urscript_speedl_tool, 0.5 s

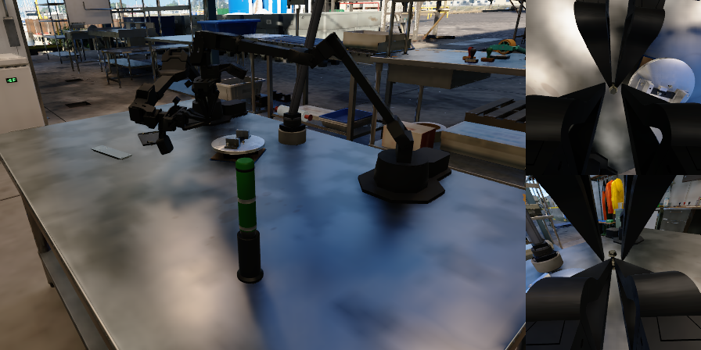R -169 290 1058, 99 13 -9, -9 -1 -100, 3. L -159 268 1057, 0 100 0, 8 0 100, 18. Camera 438, -1 40 92, 100 3 0

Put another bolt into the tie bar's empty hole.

speedl(in_tool([0.000, 0.000, 0.000, 0.00, 0.00, 0.00]), a=5) # right
rq_move(255) # right
speedl(in_tool([-0.001, 0.000, 0.000, 0.00, 0.00, 0.00]), a=5) # left
rq_move(255) # left
